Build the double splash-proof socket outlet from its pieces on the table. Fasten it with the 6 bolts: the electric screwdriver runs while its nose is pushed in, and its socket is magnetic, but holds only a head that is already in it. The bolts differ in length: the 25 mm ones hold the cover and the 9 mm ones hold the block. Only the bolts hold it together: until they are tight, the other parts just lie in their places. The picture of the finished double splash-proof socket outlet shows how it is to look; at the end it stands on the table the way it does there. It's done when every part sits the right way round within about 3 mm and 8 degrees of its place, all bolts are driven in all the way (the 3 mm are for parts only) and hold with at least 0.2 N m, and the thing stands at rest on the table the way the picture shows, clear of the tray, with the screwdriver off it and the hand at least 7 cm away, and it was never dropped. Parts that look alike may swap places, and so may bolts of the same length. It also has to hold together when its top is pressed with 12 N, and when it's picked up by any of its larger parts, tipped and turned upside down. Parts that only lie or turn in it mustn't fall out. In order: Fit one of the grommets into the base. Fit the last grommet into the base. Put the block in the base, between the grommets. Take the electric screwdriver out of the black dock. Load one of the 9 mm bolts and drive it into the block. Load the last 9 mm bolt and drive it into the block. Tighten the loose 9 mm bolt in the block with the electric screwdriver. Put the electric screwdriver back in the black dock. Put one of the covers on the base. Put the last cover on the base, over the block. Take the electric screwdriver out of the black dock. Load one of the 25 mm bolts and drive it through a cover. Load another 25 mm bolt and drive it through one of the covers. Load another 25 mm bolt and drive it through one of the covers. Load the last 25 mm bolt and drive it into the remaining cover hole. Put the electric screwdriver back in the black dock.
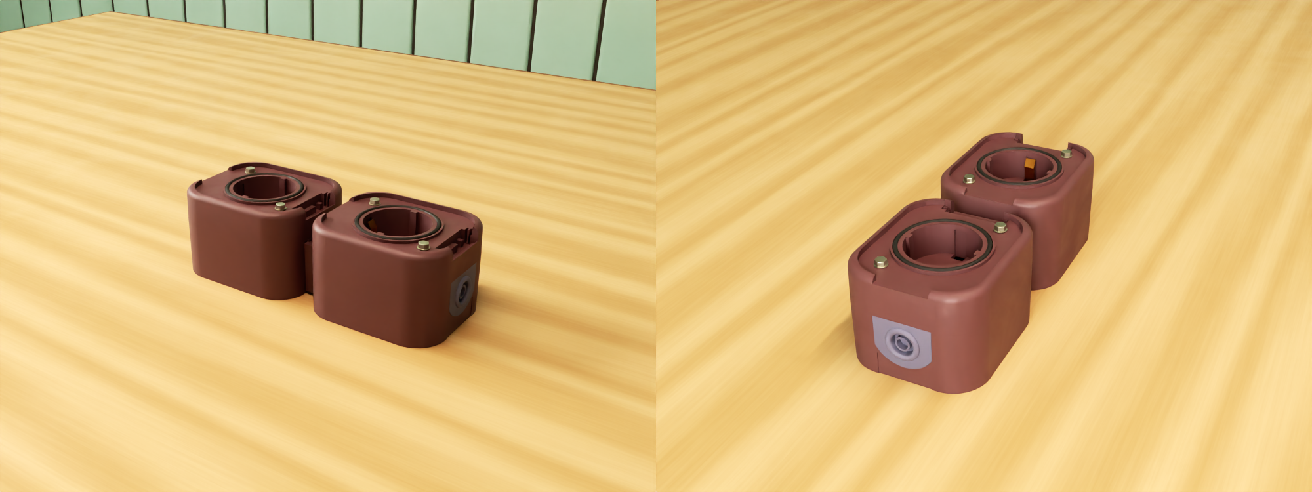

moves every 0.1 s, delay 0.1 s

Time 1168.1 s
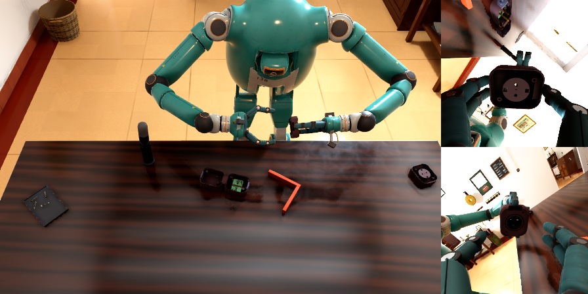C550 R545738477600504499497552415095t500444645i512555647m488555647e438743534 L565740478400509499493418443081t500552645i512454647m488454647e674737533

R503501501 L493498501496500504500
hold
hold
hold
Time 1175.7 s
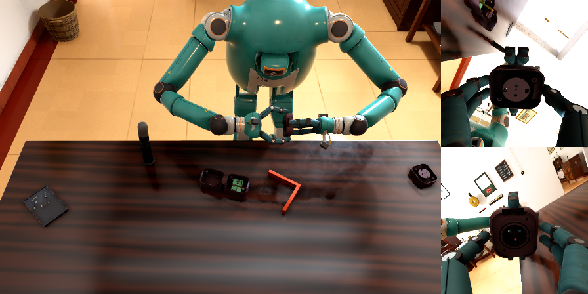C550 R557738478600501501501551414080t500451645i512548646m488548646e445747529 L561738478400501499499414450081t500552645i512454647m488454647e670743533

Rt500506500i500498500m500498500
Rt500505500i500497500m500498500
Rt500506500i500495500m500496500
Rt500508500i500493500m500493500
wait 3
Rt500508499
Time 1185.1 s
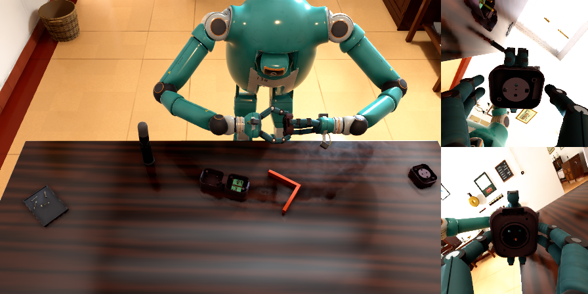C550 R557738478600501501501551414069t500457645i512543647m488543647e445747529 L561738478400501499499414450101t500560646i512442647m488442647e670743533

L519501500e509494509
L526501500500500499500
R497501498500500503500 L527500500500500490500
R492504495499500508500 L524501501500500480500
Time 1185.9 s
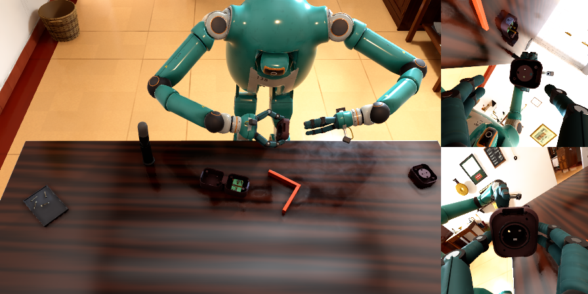C550 R551741474598522501490546412069t500457645i512543647m488543647e440735525 L579740478407536500469419450101t500560646i512442647m488442647e682719535

R470515478495498529500 L522509504500500471500
R469516476495498529500e503461483 L522509504500500471500
R470517477496498528500 L520510504501500471500
R471517478496498528500 L520511504501500471500
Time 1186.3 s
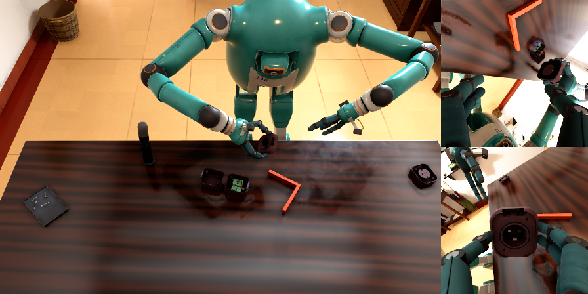C550 R537749464580560500475532409069t500457645i512543647m488543647e439716518 L589745480431572499438440450101t500560646i512442647m488442647e683703532

R473518479496497529500 L519511504500500471500
R476520480497496529500 L518512504500500471500
R479520482497496528500 L517512503500500472500
R483520484497496528500 L515510503500500473500
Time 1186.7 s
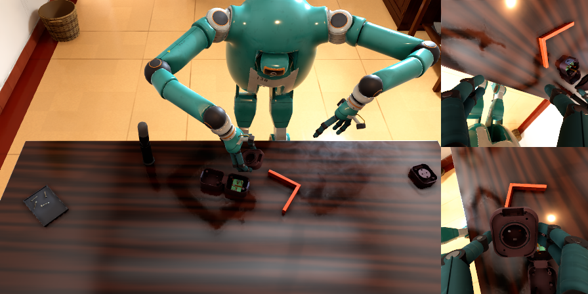C550 R524758455548588499469515406069t500457645i512543647m488543647e446707511 L598750482468595500418472450101t500560646i512442647m488442647e678698525

R486521487498496528500 L510507502500500479500
R489522490499496526500 L506505501500500487500
R493520494499498518500 L503503501500500494500
R497516496499499510500 L501501501
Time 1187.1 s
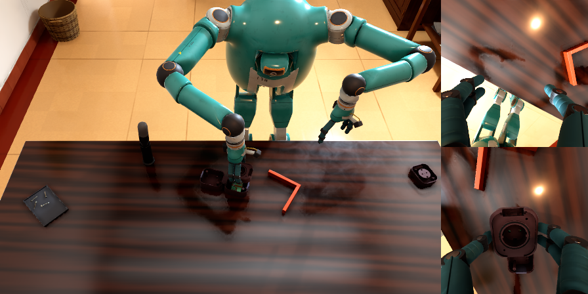C550 R516768449509600498472501404069t500457645i512543647m488543647e458704502 L604754482498600499414498449101t500560646i512442647m488442647e671697517

R498509498
hold
hold
hold
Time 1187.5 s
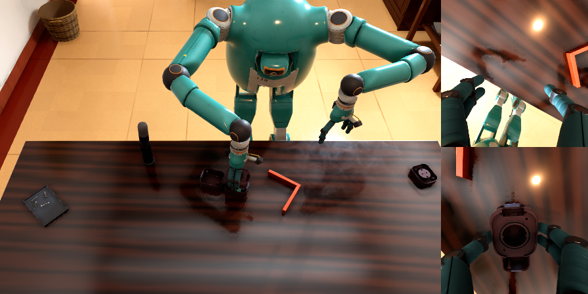C550 R515772448500600498473498404069t500457645i512543647m488543647e461705501 L604754482500600499414499449101t500560646i512442647m488442647e671697517

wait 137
R500501500
R501502501501500501500
R501504501502500501500
R501503500
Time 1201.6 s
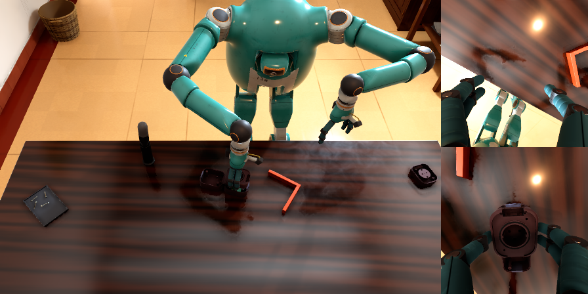C550 R515773448499600499473499404069t500457645i512543647m488543647e462705501 L604754482499600499414499449101t500560646i512442647m488442647e671697517

R500503499
R500502499
R500502500
R500502500
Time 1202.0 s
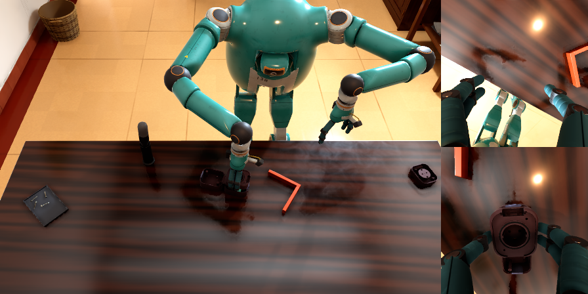C550 R515774448499600499473499404069t500457645i512543647m488543647e463706500 L604754482499600499414499449101t500560646i512442647m488442647e671697517

R500502500
hold
R500501500
hold
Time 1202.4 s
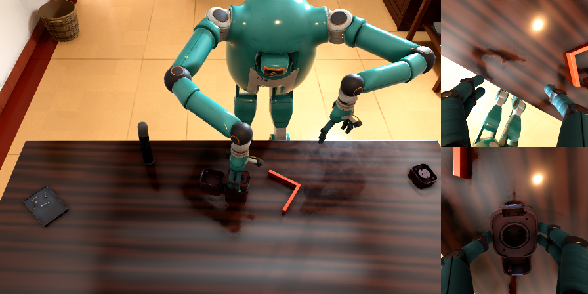C550 R515775448499600499473499404069t500457645i512543647m488543647e463706500 L604754482499600499414499449101t500560646i512442647m488442647e671697517

R500501500
R500501500
R500502500
hold
R500500500
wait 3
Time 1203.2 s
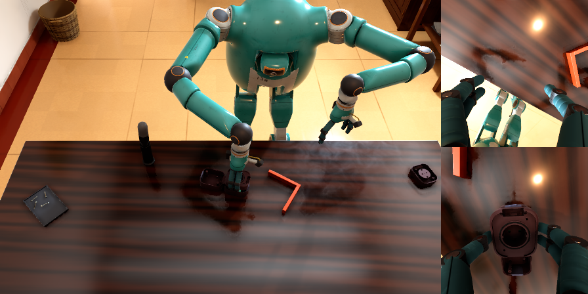C550 R515775448499600499473499404069t500457645i512543647m488543647e463706500 L604754482499600499414499449101t500560646i512442647m488442647e671697517

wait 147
R500500501500499501500
hold
R500501501
R500501501
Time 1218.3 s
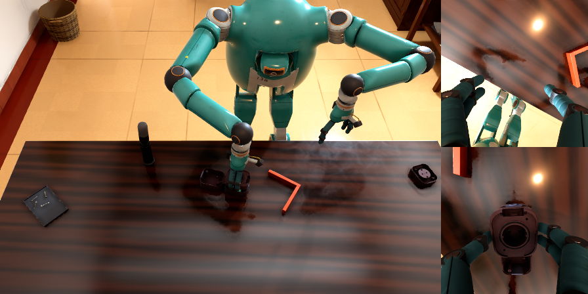C550 R515775448499600499474499404069t500457645i512543647m488543647e463706500 L604754482499600499414499449101t500560646i512442647m488442647e671697517

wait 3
R500502500
R500501500
R499501499
hold
hold
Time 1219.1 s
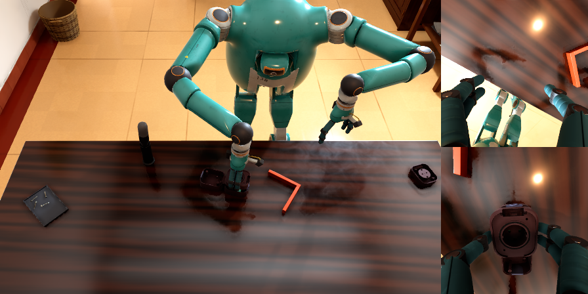C550 R515775448499600499474499404069t500457645i512543647m488543647e463706500 L604754482499600499414499449101t500560646i512442647m488442647e671697517

R500500499
hold
R500501499
hold
hold
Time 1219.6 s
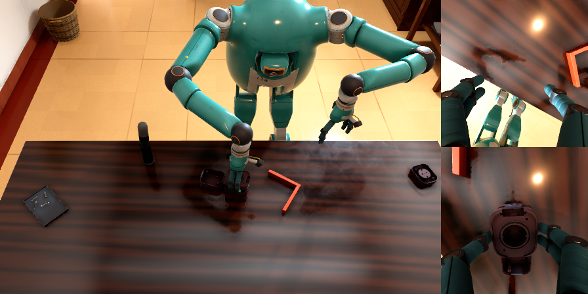C550 R515775448499600499474499404069t500457645i512543647m488543647e463706500 L604754482499600499414499449101t500560646i512442647m488442647e671697517

hold
hold
hold
R500500500
hold
R500501501
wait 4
Re499510501
hold
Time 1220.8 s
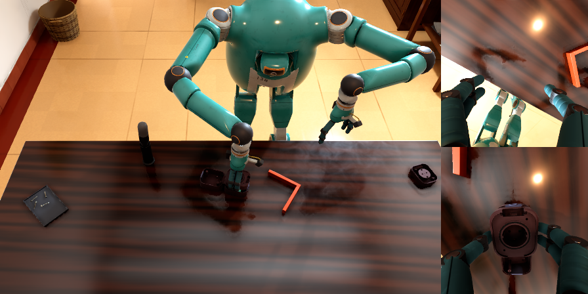C550 R515775448499600499474499404069t500457645i512543647m488543647e463706500 L604754482499600499414499449101t500560646i512442647m488442647e671697517

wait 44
Rt500507500
hold
hold
hold
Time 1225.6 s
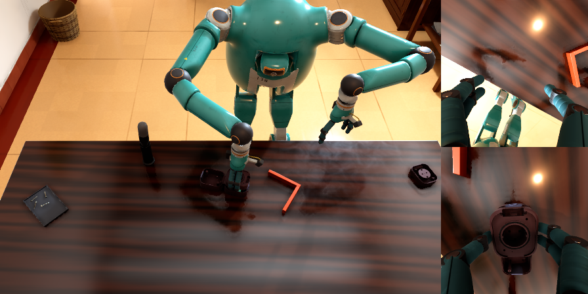C550 R515775448499600499474499404069t500457645i512543647m488543647e463709500 L604754482499600499414499449101t500560646i512442647m488442647e671697517

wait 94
R500500500
R500498500
R499494500
R497489501
R489490503
R479496506
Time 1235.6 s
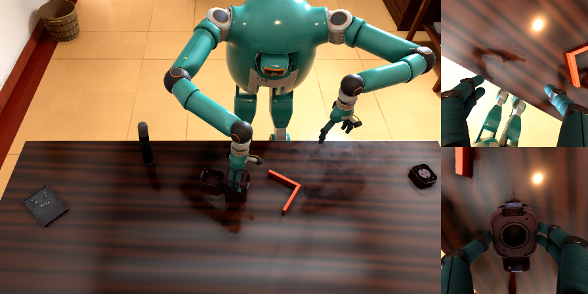C550 R514772448499600499474499404069t500457646i512543647m488543647e462707501 L604754482499600499414499449101t500560646i512442647m488442647e671697517

R472501508
R469502508
R469501508
R470502508
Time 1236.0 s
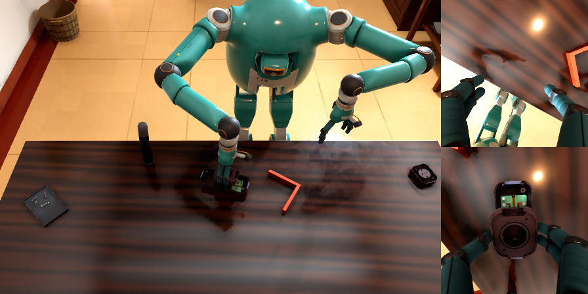C550 R503772451499600499473499404069t500457646i512543647m488543647e453706506 L604754482499600499414499449101t500560646i512442647m488442647e671697517

R476501506
R484501505
R491500503
hold
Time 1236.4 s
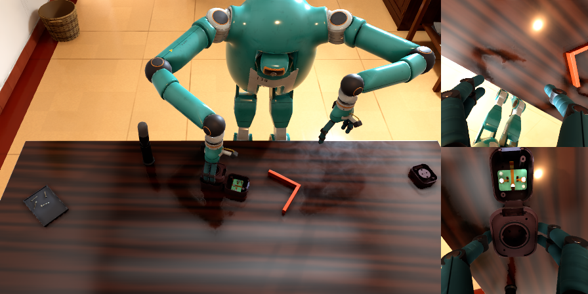C550 R493772454499600499474499404069t500457646i512543647m488543647e445705511 L604754482499600499414499449101t500560646i512442647m488442647e671697517

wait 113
Rt500508499
hold
hold
hold
hold
hold
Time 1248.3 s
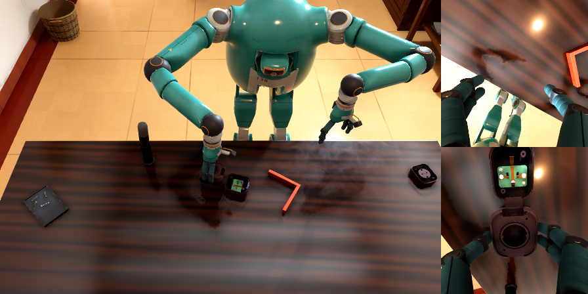C550 R492772455499600499474499404069t500457645i512543647m488543647e444705511 L604754482499600499414499449101t500560646i512442647m488442647e671697517

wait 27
R500501500
R500504499501500503500
R501507499502500506500
R502509499502501508500
R501509498502501507500
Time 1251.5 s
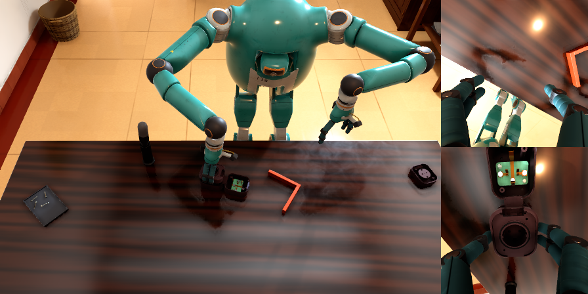C550 R492774454493600501473499404069t500457645i512543647m488543647e447706510 L604754482499600499414499449101t500560646i512442647m488442647e671697517

R501506499502500504500
R500503500
hold
hold
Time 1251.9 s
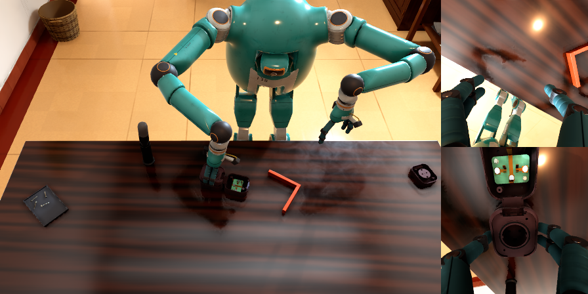C550 R492777454487599503473500404069t500457645i512543647m488543647e450707507 L604754482499600499414499449101t500560646i512442647m488442647e671697517

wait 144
R500501501
R500502501499500501500
hold
R500501500
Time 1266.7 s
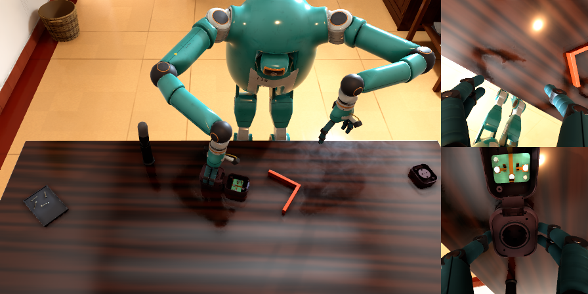C550 R492777454487599502473499404069t500457645i512543647m488543647e450707507 L604754482499600499414499449101t500560646i512442647m488442647e671697517

R500501500500500499500
R501502500500500497500
R501501500499500496500
R500501500499500496500
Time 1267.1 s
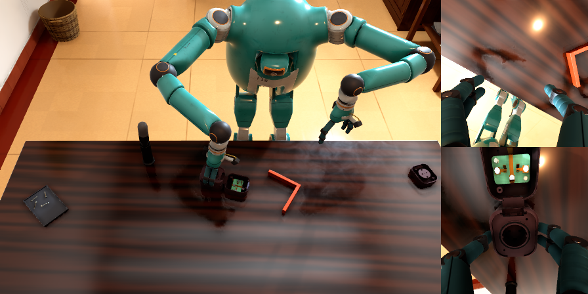C550 R492778454489599502473499404069t500457645i512543647m488543647e450707508 L604754482499600499414499449101t500560646i512442647m488442647e671697517

R500501500499499497500
R500501499499499497500
R500501499499500497500
R499501500499501497500
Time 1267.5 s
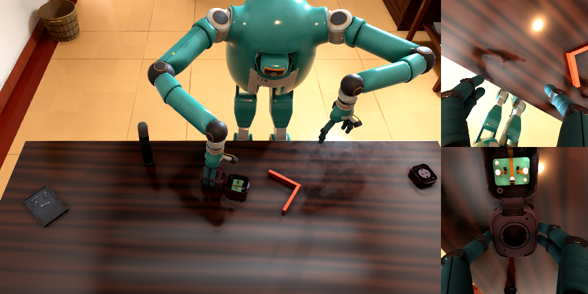C550 R492778454494600501474499404069t500457645i512543647m488543647e447708509 L604754482499600499414499449101t500560646i512442647m488442647e671697517

R499500499499500497500
R500500498
R500501499
hold
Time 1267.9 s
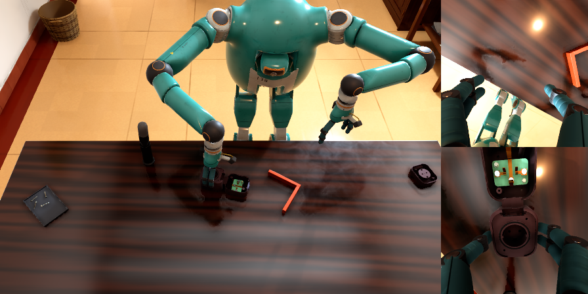C550 R492779454497600500473499404069t500457645i512543647m488543647e446708510 L604754482499600499414499449101t500560646i512442647m488442647e671697517

R500500501
R501500502
R501500503
R501499503
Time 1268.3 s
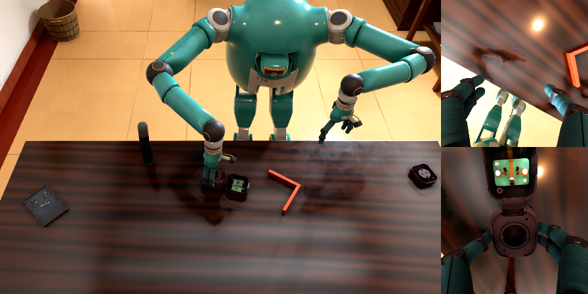C550 R492779454497600499474499404069t500457645i512543647m488543647e446708510 L604754482499600499414499449101t500560646i512442647m488442647e671697517

hold
R500501501
hold
R500501500
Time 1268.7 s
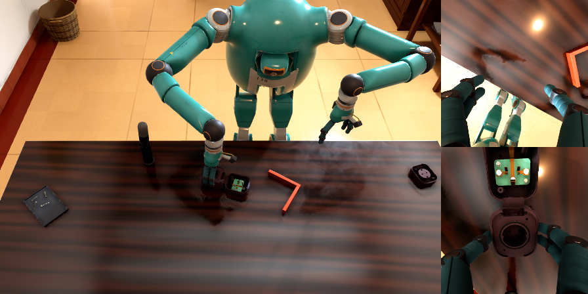C550 R493779455497600499473499404069t500457645i512543647m488543647e446708511 L604754482499600499414499449101t500560646i512442647m488442647e671697517

R500501499
hold
hold
hold
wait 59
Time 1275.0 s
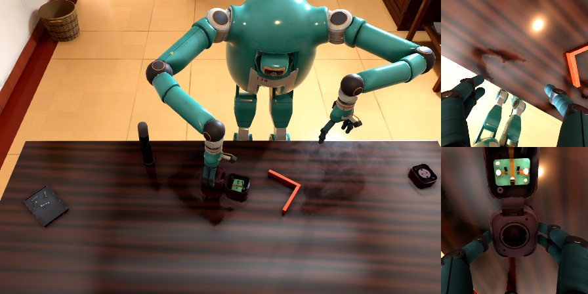C550 R492779455497600500473499404069t500457645i512543647m488543647e446708511 L604754482499600499414499449101t500560646i512442647m488442647e671697517

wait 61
Rt500507500
hold
hold
hold
hold
hold
hold
hold
hold
hold
hold
hold
hold
hold
hold
hold
hold
hold
hold
hold
hold
hold
hold
Rt500507500i500495500m500495500
Rt500503500i500498500m500498500
Rt500499500i500501500m500501500
Rt500498500i500502500m500502500
Rt500497500i500503500m500503500
R500501500t500496500i500504500m500504500
Rt500495500i500504500m500504500
hold
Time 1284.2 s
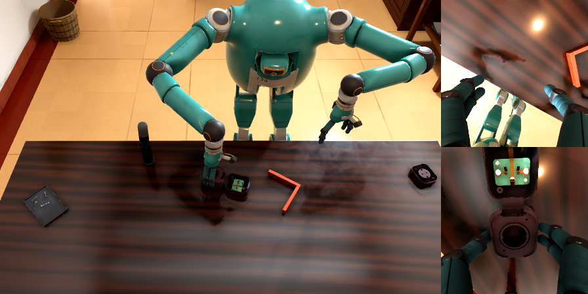C550 R492779455497600500473499404077t500453646i512547647m488547647e446708510 L604754482499600499414499449101t500560646i512442647m488442647e671697517

Ri500502500m500502500
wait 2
R500499500
R500497500
R500493500
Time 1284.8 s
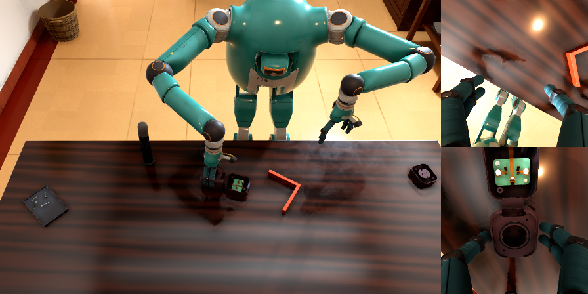C550 R493779455497600500474499404082t500450646i512549647m488549647e446708510 L604754482499600499414499449101t500560646i512442647m488442647e671697517

R500488500
R500482500
R500477500
R500477500
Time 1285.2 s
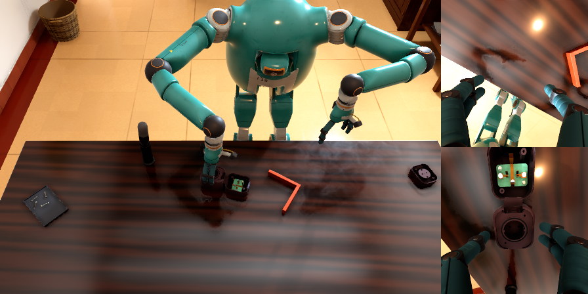C550 R492772455497600499473499404082t500450646i512549647m488549647e445706511 L604754482499600499414499449101t500560646i512442647m488442647e671697517

R500480499
R500487499
hold
hold
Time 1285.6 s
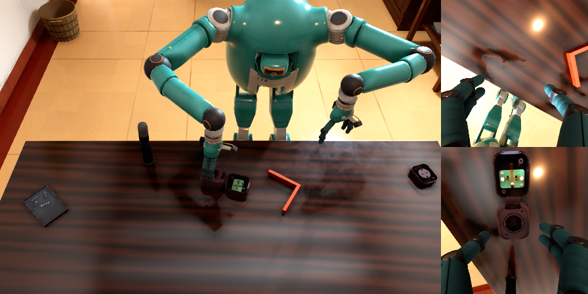C550 R493765454497600499474499404082t500450646i512549647m488549647e445702511 L604754482499600499414499449101t500560646i512442647m488442647e671697517

hold
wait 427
L502498499500497500500
Rt500499500i500501500m500501500 L505496499500493500500
L516494496500486500500
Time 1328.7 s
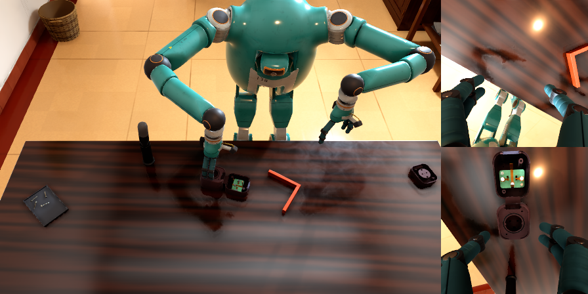C550 R493765454497600500474499404082t500450646i512549647m488549647e445702511 L605754482499600499415499448101t500560646i512442647m488442647e671697517

L529493493500479500500i500499500
Rt500499500i500501500m500502500 L540496491500477500500
Rt500498500i500502500 L545500490500479500500
L548503489501482500500
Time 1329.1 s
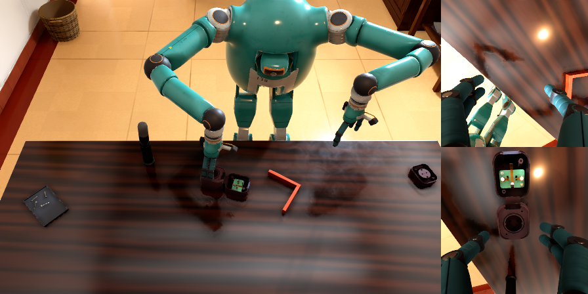C550 R493765454497600500474499404084t500449646i512550647m488550647e445702511 L616751480500600499432499427101t500560646i512441647m488442647e677694524

Rm500501500 L549505488501484500500
Rt500499500i500501500m500501500 L548506488500485500500
Rt500499500i500501500m500502500 L547507490499485500500m500499500
Ri500502500 L546508490500486499500e507494515
